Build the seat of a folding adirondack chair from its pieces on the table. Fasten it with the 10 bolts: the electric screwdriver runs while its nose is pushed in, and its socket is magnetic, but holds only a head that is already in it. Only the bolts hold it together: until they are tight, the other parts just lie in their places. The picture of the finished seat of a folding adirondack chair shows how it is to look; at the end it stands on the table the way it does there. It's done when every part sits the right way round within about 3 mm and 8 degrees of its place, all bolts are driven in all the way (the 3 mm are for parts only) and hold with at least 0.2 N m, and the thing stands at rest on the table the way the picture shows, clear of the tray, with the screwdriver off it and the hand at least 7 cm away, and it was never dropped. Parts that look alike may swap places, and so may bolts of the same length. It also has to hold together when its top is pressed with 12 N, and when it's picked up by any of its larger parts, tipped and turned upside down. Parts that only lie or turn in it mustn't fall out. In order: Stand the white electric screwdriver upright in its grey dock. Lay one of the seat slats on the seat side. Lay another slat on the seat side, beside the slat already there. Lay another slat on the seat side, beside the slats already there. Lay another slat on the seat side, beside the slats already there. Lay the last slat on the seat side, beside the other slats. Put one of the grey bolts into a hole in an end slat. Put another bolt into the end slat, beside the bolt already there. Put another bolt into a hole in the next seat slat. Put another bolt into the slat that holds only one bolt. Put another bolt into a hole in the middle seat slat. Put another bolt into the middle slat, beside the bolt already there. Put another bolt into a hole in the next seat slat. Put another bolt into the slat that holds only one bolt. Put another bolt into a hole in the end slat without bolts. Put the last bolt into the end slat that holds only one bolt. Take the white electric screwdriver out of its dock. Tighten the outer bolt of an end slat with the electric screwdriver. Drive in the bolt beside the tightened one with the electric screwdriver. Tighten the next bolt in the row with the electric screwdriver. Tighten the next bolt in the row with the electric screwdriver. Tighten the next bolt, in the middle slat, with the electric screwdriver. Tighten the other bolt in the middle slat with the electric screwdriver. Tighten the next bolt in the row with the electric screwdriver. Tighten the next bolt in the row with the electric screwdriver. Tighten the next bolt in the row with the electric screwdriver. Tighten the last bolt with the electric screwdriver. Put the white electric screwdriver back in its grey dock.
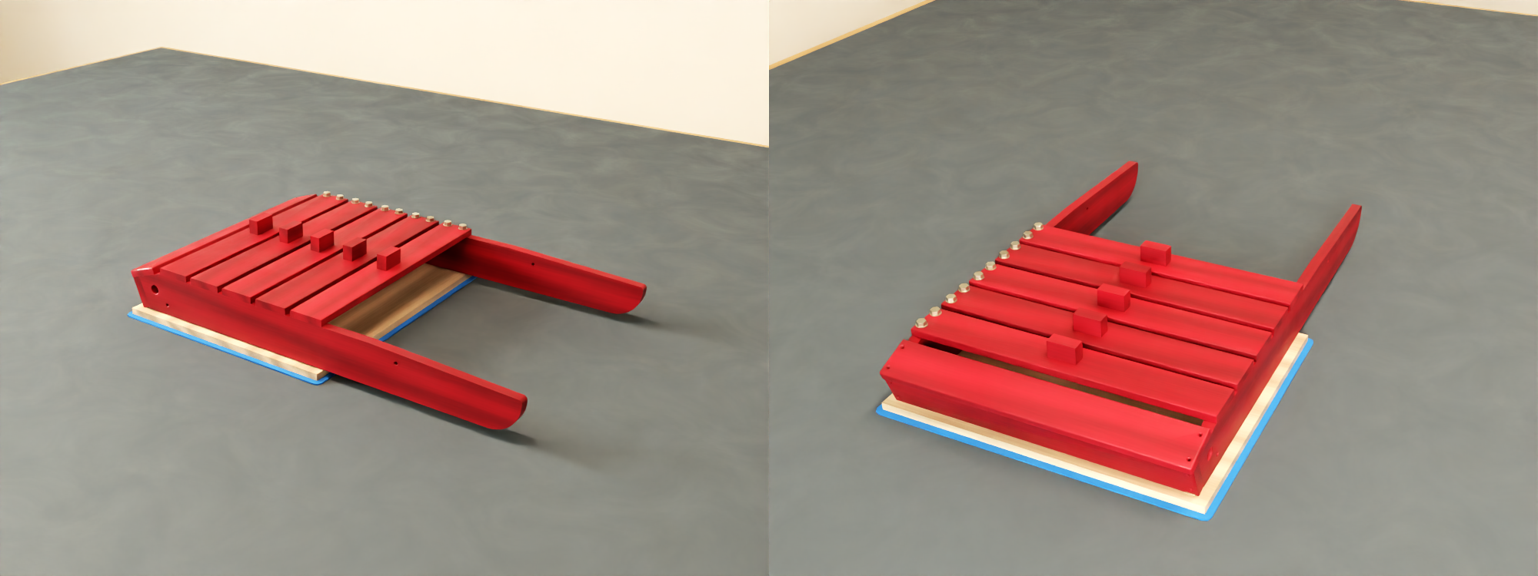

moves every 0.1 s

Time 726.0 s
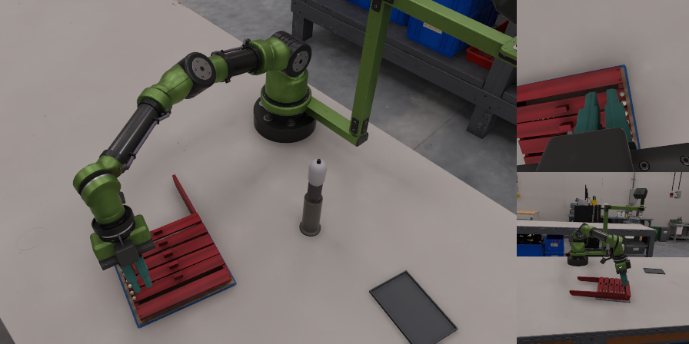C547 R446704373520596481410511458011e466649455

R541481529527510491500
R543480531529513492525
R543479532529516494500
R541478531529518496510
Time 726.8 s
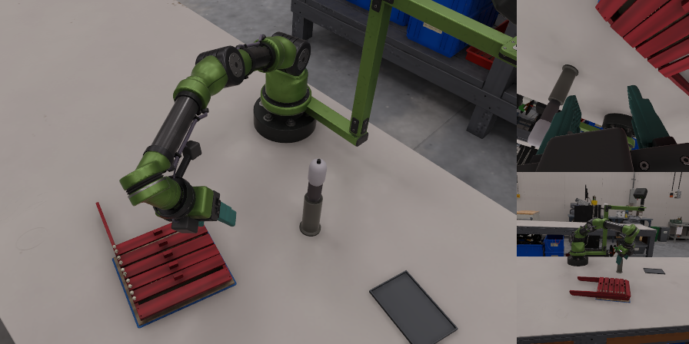C547 R481686397542583538410531530062e481640448

R539480527523525499500
R539481526522526499500
R539480526521527499500
R539480524520528498500
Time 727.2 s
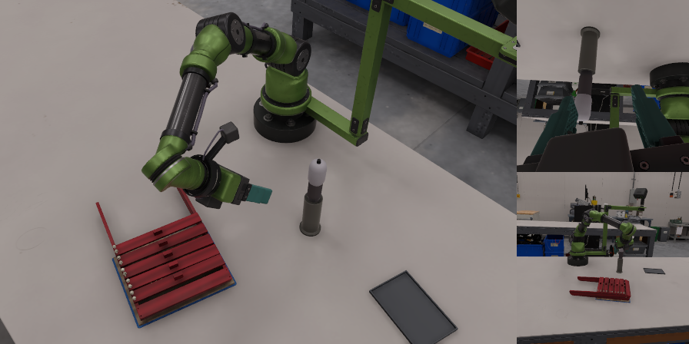C547 R498678408559569543430517570064e481628457

R540480521519528496500
R538483519518527495500
R534492515514522496500
R529501511509516497500
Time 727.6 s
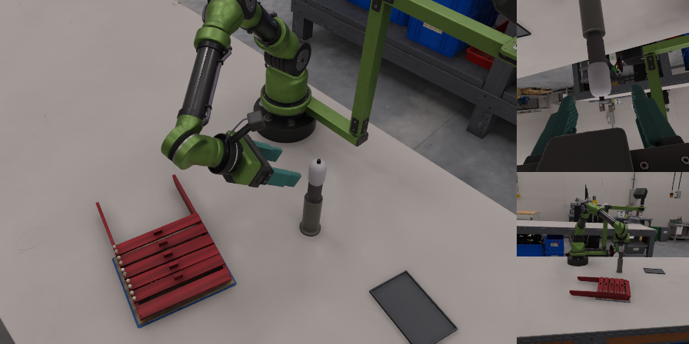C547 R513672415576556533460501591064e487615466

R522510508504508498500
R514514506
R507509504
R502503501
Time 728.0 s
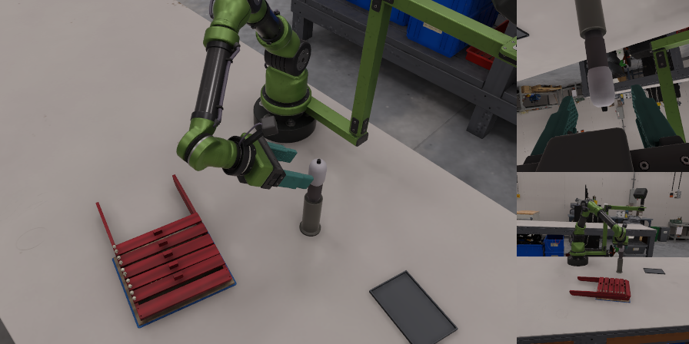C547 R519677417578554531464500593064e490613468

R500500500
hold
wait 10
R502501500500500500496
R508506502
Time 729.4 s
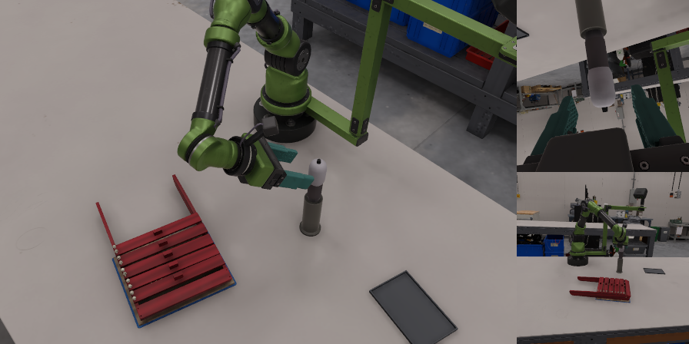C547 R519677417578554531464500593064e490613468

R514512504500500500491
R517515505
R518514505500500500487
R515511505
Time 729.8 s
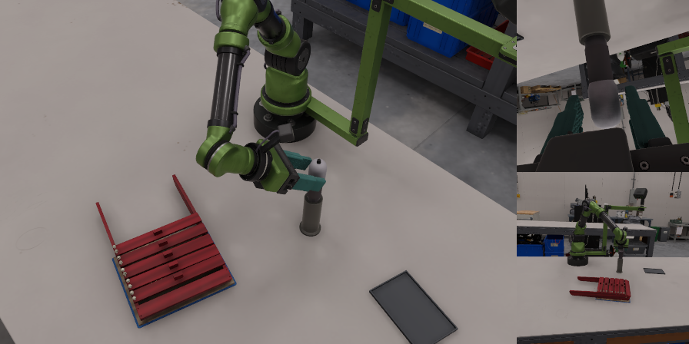C547 R527683419578554531463500593051e492612467

R511509504500500500496
R509508504
R508507504
R505504502
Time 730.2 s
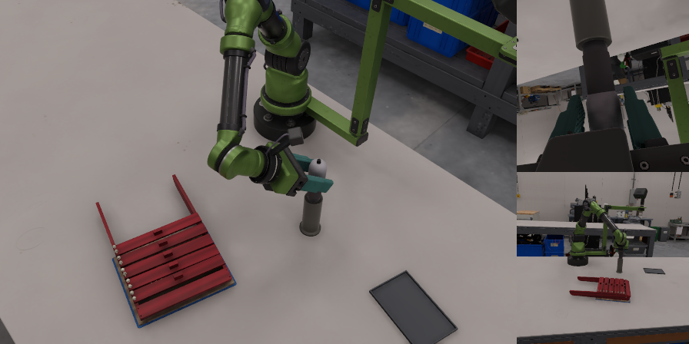C547 R530686421578554531463500593047e494612467

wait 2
R500500500500500500460
R500500500500500500460
R500500500500500500460
R500500500500500500460
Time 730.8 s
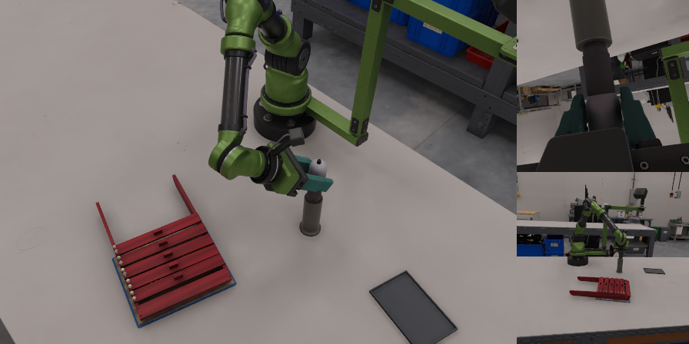C547 R531686421578554531463500593040e494612467

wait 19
R500499500
R500495500
R500489499
R499481499
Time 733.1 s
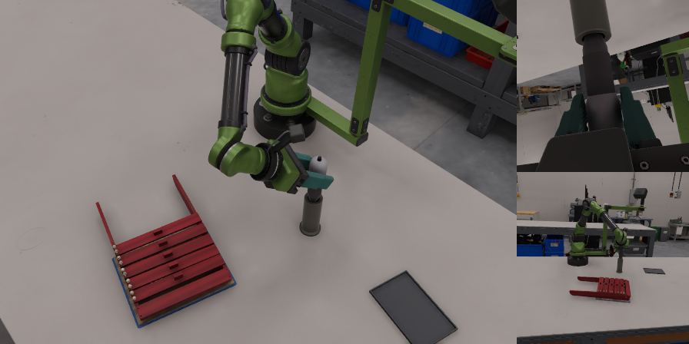C547 R530683421578554531463500593040e494611468

R499474499
R500468499
R500464499
R499463500
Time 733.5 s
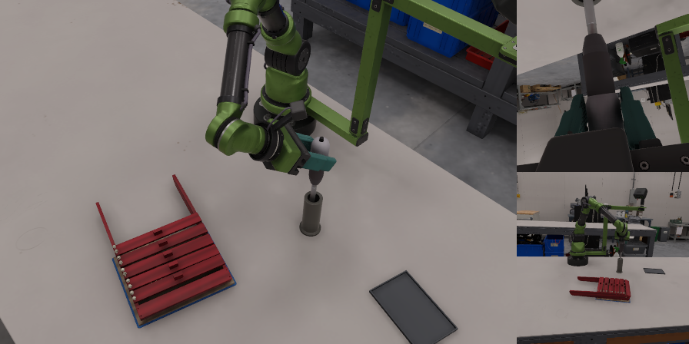C547 R530669420578554531463500593040e496607473

R498464501
R497467501499500500500
R494473500498499501500
R484486497491493507500
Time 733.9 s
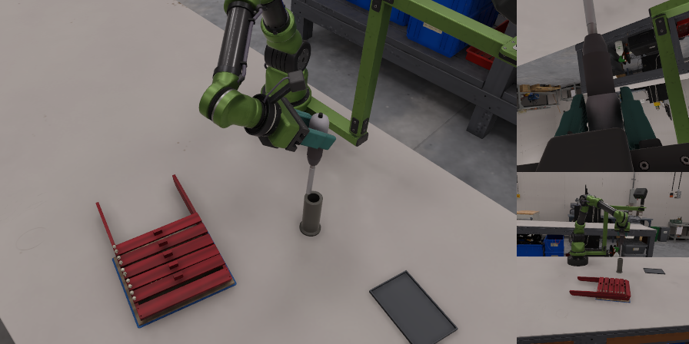C547 R528657421576557530462502592040e498605477

R473498494483487513500
R466505493480482516500
R463507493481480517500
R463507493483478517500
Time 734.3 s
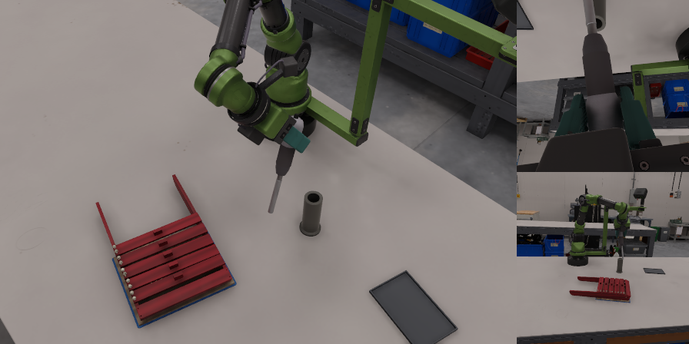C547 R513659418552581528437514576040e497604478

R463506493484477517500
R464505493486476517500
R465503492488474516500
R465502492490473516500
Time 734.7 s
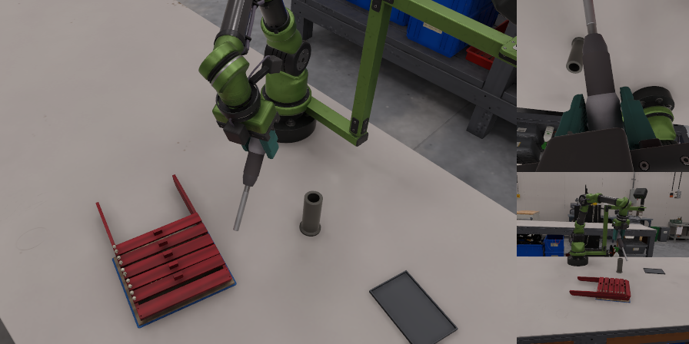C547 R498661415520595523411508544040e498604478

R465503492492473516500
R465503493494472516500
R464502493496471516500
R463502494497471515500
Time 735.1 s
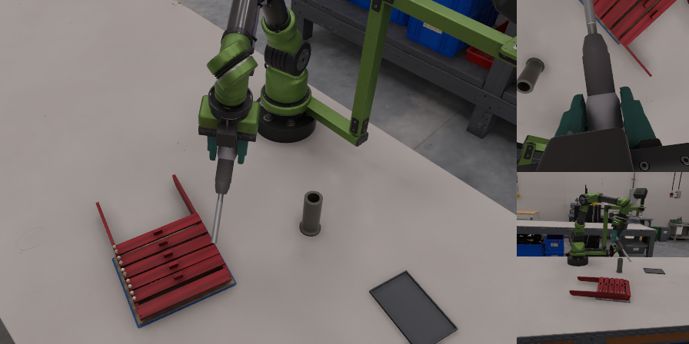C547 R482662412488598517401487503040e499604479

R463503494499471515500
R464502493501471515500
R466500492502471515500
R467500492503472515500
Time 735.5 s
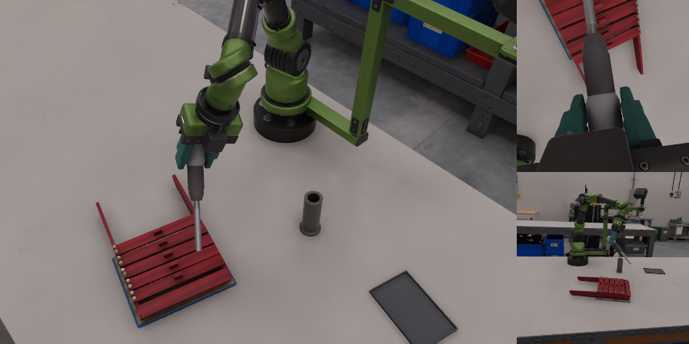C547 R467664409461592507414467461040e500603481

R468500493505472515500
R468500493507472515500
R469500492507472515500
R471501492508472514500
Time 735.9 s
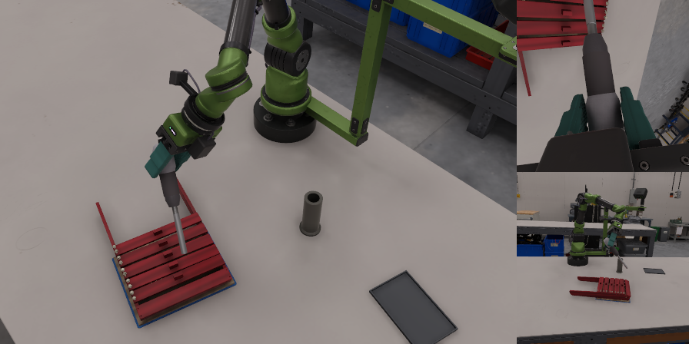C547 R453664406441581495447457427040e500602483

R472501492510473514500
R471500492511473515500
R471500492512473515500
R471500492512474514500
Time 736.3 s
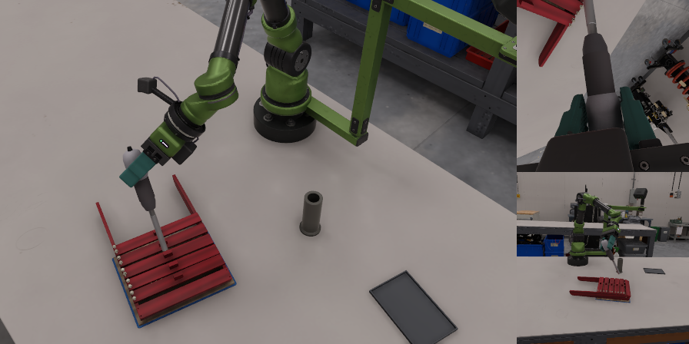C547 R440665402429568482490465407040e498602484

R472501492513474514500
R472501492514475515500
R474501493514475515500
R477503494513478513500
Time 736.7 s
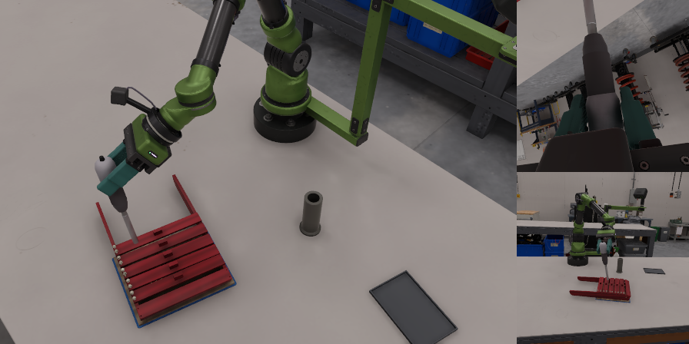C547 R428665399425558467532488406040e496602485

R480507495512481511500e489503500
R487512496508488508500
R495517498
R500512499
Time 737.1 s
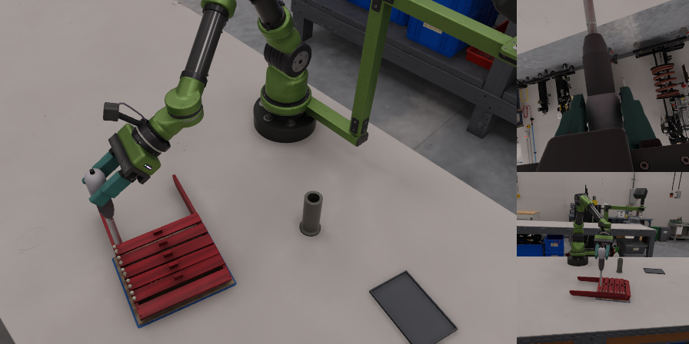C547 R424671397425554462546500411040e492604484

R500505501
hold
R500499500
hold
